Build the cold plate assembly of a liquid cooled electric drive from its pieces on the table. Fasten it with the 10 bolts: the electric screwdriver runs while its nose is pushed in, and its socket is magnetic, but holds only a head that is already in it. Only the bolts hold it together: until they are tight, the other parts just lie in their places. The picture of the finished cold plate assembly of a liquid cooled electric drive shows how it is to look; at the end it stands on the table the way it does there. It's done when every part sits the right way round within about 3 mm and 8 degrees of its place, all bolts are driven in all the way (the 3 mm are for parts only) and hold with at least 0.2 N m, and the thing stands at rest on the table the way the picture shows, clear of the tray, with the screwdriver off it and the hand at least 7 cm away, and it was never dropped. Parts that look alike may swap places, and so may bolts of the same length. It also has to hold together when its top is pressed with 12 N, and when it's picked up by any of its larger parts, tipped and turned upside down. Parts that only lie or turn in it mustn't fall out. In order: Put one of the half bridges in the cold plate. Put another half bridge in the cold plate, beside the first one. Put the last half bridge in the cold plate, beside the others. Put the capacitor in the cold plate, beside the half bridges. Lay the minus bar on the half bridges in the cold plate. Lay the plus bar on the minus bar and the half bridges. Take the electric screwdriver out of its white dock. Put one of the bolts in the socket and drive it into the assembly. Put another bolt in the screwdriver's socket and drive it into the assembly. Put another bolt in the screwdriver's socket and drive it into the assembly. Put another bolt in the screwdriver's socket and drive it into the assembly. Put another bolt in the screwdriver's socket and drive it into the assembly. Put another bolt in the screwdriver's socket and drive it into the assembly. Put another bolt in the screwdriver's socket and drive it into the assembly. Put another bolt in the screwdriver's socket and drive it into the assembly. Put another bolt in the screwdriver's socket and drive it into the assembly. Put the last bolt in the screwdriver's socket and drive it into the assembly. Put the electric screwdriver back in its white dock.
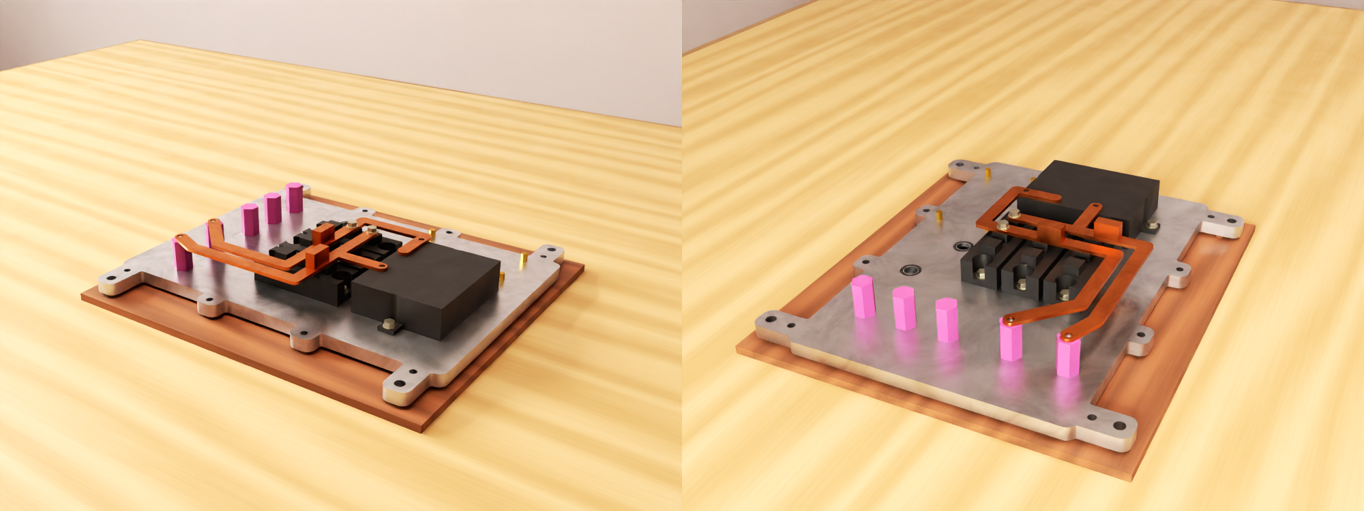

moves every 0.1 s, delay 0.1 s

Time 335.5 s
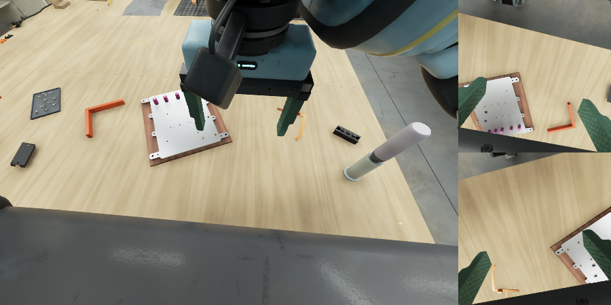C560 R502552292500600501400500509110e572529296 L425528284500600500400500508110e372482229 E505559

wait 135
E501499
E515493
E543481
E578467
E609453
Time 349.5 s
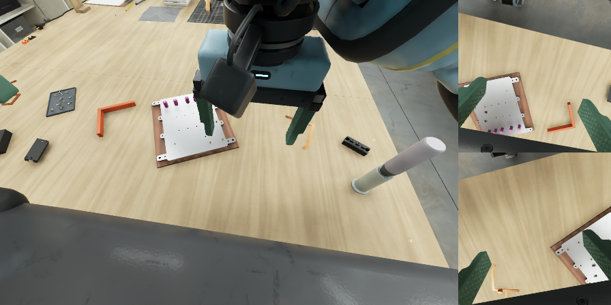C554 R514554289500600501404500529110e583530278 L437530296500600500404500528110e374484253 E516554

E627445
E629444
E615450
E586463
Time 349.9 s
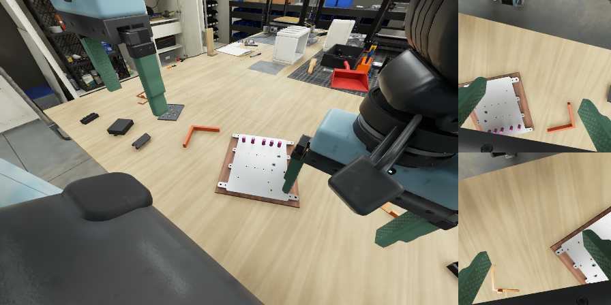C543 R538557273501600500428500570110e595534231 L473534315500600500428500570110e397488305 E544542

E550478
hold
hold
hold
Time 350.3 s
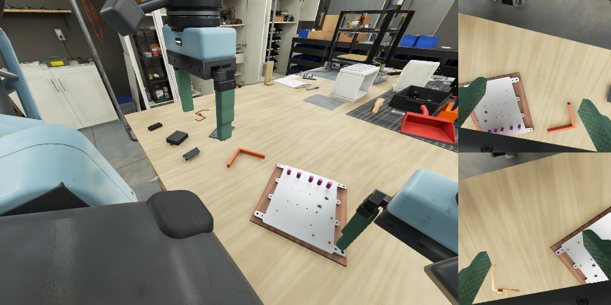C538 R545559264501600500442500581110e593536213 L488535317500600500441500581110e411489321 E554538

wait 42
E498501
E483503
E456508
E422513
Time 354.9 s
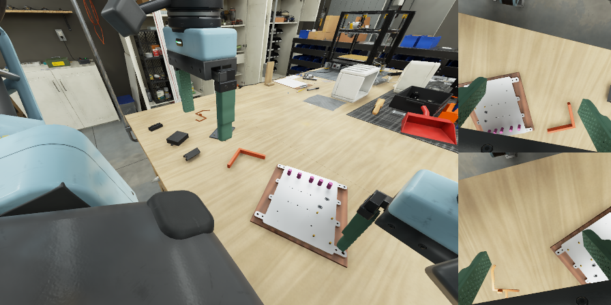C539 R542559267501600500437500577110e594535219 L482535316500600500436500577110e406489315 E550539

E390519
E366523
E352525
E350526
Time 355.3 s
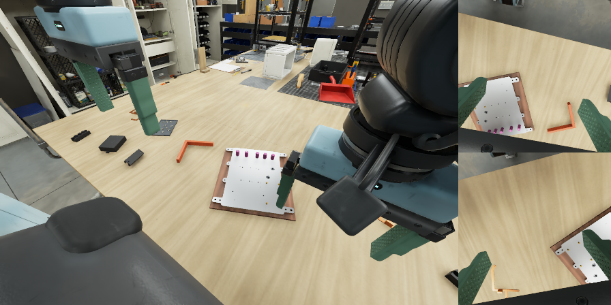C543 R522557283500600501410500543110e589534262 L447534302500600500410500543110e378487269 E525543

E360524
E381520
E411515
E447509
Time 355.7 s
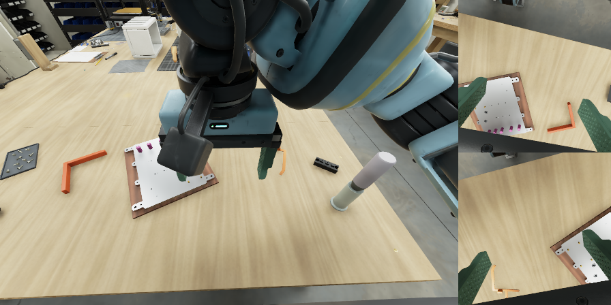C549 R486555289500600501402500482110e553532311 L414531260500600500402500481110e378485192 E489549

hold
hold
hold
hold
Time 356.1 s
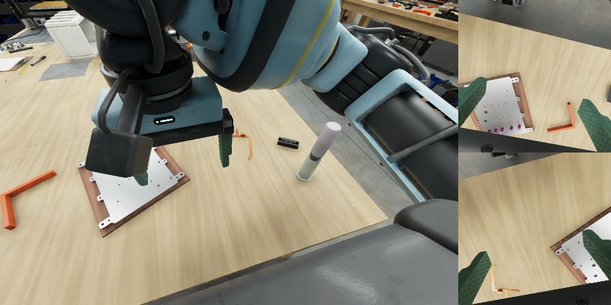C550 R481555288500600501404500473110e545532316 L412531252500600500404500473110e382485182 E484550

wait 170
L499500500
L496500500501499500500
L492499501502498499500
L488499501503497499500e497506493
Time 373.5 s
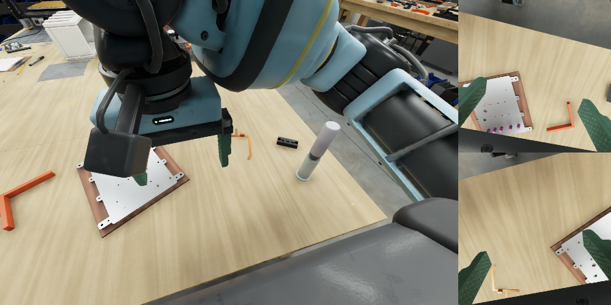C550 R481555288500600501404500473110e545532316 L410531253501600501404501471110e381486181 E484550

L484499501503495498500
L480499501504494498500e494511489
L476500501504494498500
L472501500505493497500e492516487
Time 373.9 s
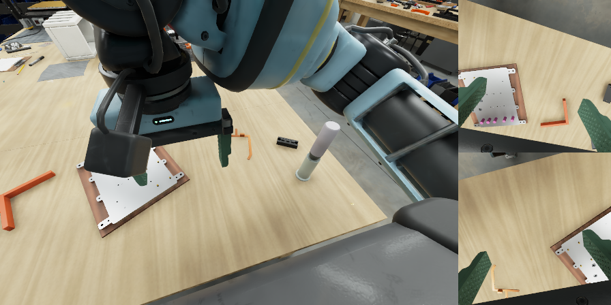C550 R481555288500600501404500473110e545532316 L400531253504600508408507463110e378491177 E484550

L470503500505493497500
L468505499505493497500e491522487
L465508499505492496500
L464512499505492496500e489527489
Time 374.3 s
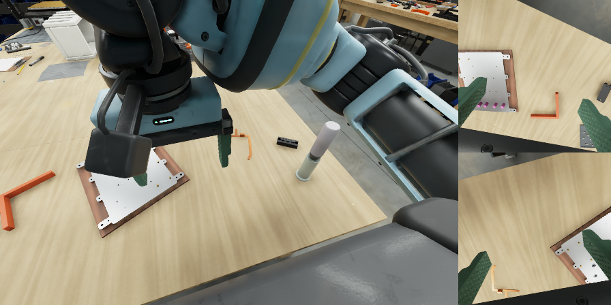C550 R481555288500600501404500473110e545532316 L388533253508598515412514454110e374501171 E484550

L464516500504492496500
L465519501503492496500
L467523503502493496500e487531499
L469526504502494496500e487533502
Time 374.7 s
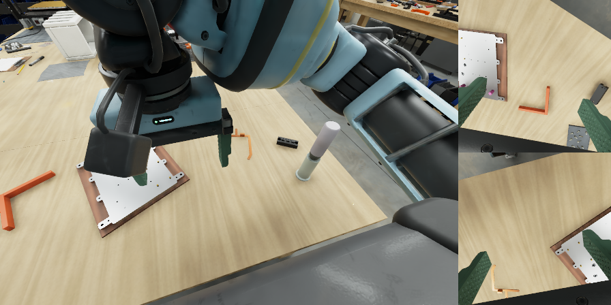C550 R481555288500600501404500473110e545532316 L371543254514597522420524445110e368514169 E484550

L471530506501495496500e488533505
L474532509500497496500e488531509
L478534512499498497500e488530514
L482534514498498498500e490528517
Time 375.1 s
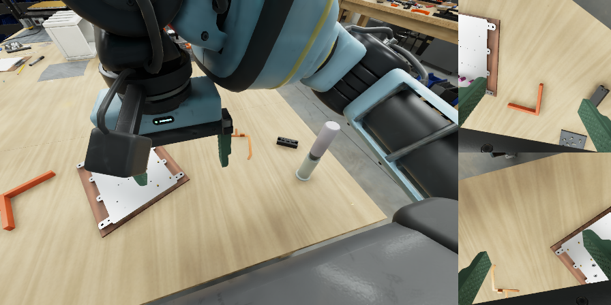C550 R481555288500600501404500473110e546532316 L361557258518596523424529441110e363528173 E484550

L486534516497499499500
L489533517496501500500
L491531519496502501500
L494529520496502502500e493518526
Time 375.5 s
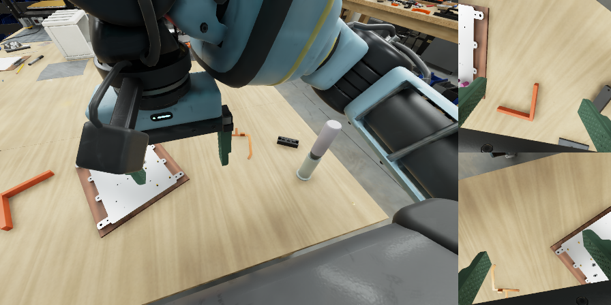C550 R481554288500600501404500473110e545531316 L356570266519597517423525441110e360537182 E484550

L495526520496503503500e495513525
Re500500500 L496523520495503504500e496508525
L497521519495503505500e497506525
L497517519495504506500e497504525
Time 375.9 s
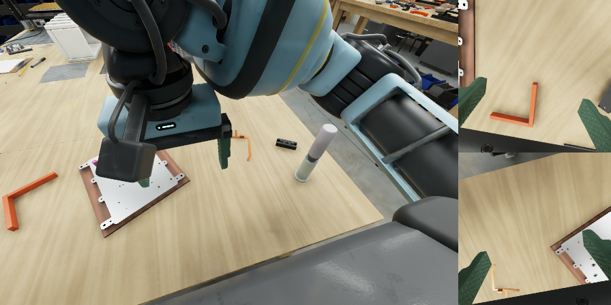C550 R481558288500600500404500473110e545534317 L355581274515598510420518443110e358545194 E484550

L498513517496504506500
L498510515496503506500e499500520
L498508513496503506500
L497506511497502505500e500497515
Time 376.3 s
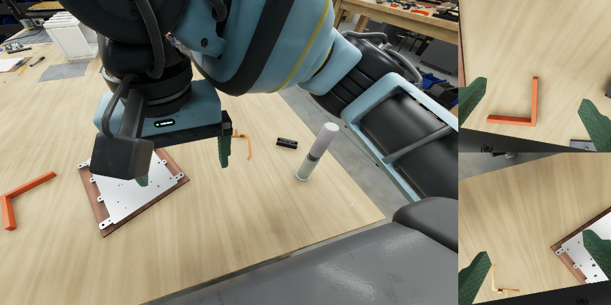C550 R481556288500600501404500473110e545533316 L354585281506600503416506447110e357544203 E484550

L498505509498502504500
L498502507498502504500
L499502505498501503500
L499501504499501502500e500497504
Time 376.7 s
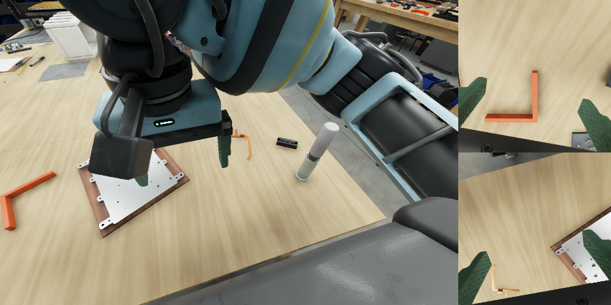C550 R481556288500600501404500473110e545533316 L353586283501600500414501448110e358544207 E484550

L499501502
hold
hold
hold
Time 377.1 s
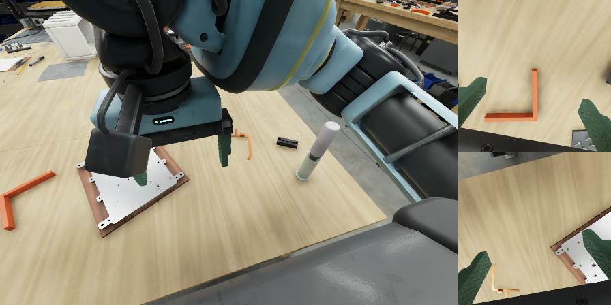C550 R481555288500600501404500473110e545533316 L353586284500600500414500449110e358542208 E484550

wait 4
E509501
E532502
E563504
E588506
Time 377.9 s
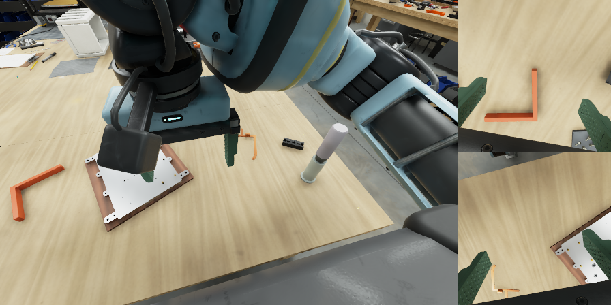C551 R490555290500600501401500488110e558533308 L363586306500600500407500463110e356542230 E493551

E595507
E579506
E549504
hold
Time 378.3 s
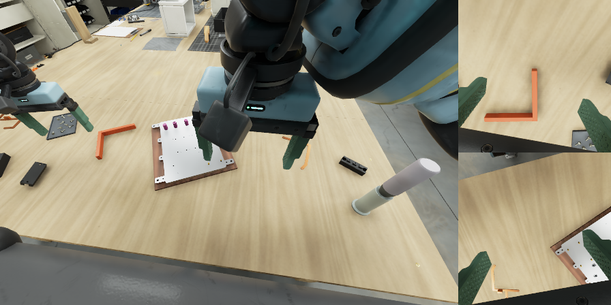C552 R508555290500600501402500520110e578532286 L392585344500600500400500494110e362541274 E511552

hold
hold
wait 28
L500500500500499500500
L494502498500494499500
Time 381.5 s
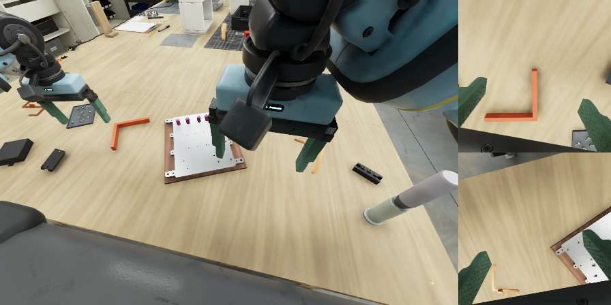C552 R509555290500600501402500521110e579532284 L394585346500600500400500495110e363541277 E512552

L486505497500487496496
L475509494499477493500
L465513491498468491494
L458515491496463489500
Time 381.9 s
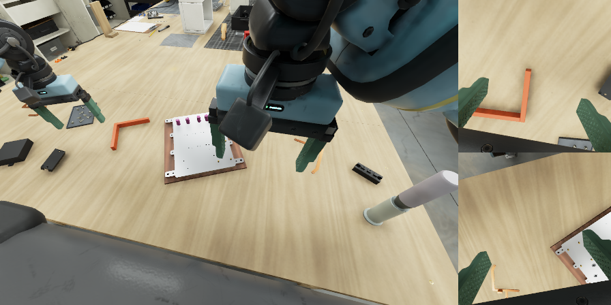C552 R509555290500600501402500521110e579532284 L386588344507600499405507470103e359542270 E512552

L456516491494460488497
L455516490492459488500
L454515489491459489497
L455515490489460489500
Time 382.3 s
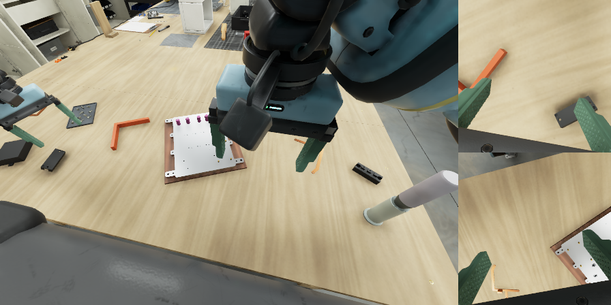C552 R509555290500600501402500521110e579532284 L365596339527596500448514416097e356543263 E512552

L458517491487462489500
L464521492488468490500
L472524494490475493500
L482523497494485496500
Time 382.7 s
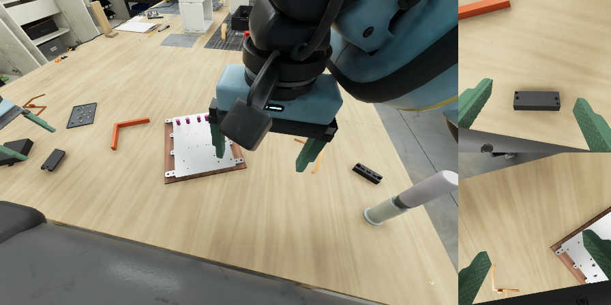C552 R509555290500600501402500521110e579532284 L350603336540591500491504400097e357545266 E512552

L493520499498494498503
L498512500
L499505500500500501496
hold
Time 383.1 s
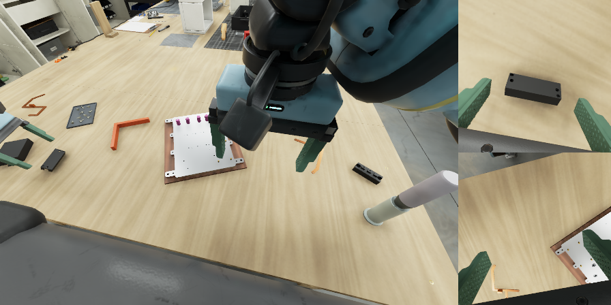C552 R509555290500600501402500521110e579532284 L347610336543590500501500400099e358547268 E512552

hold
L500499500500500500500
hold
hold
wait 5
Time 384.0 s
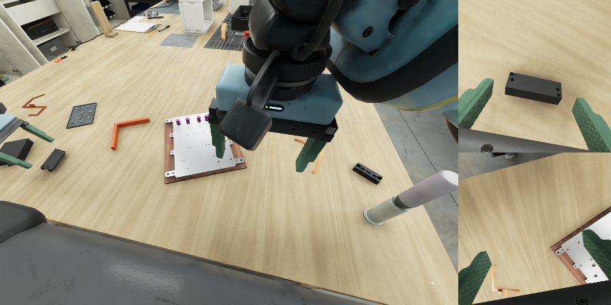C552 R509555290500600501402500521110e579532284 L347610336543590500501500400095e358547268 E512552

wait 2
L501502500
L503508500
L504515500
L505519500
L506519500
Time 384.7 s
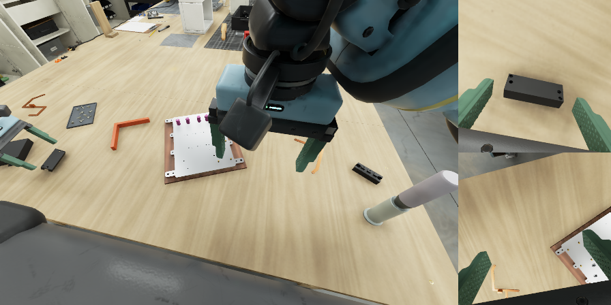C552 R509555290500600501402500521110e579532284 L348614336543590500501500400095e358549268 E512552

L505515500
L502509500
L501506500
L501505500
